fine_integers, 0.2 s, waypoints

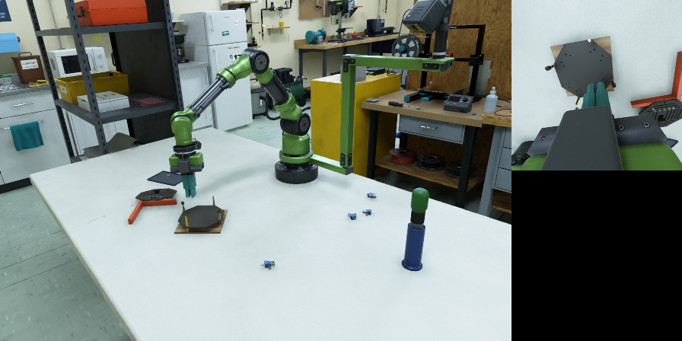R 473 8 96, 5 8 -100, 74 -67 -2, 5. Camera 946 965 590, -56 -73 -38, -77 63 -6
47273,763,9616,-28213,-12490,-1275,540

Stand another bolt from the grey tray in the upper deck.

47968,-2829,9714,-29654,-8715,-1485,473
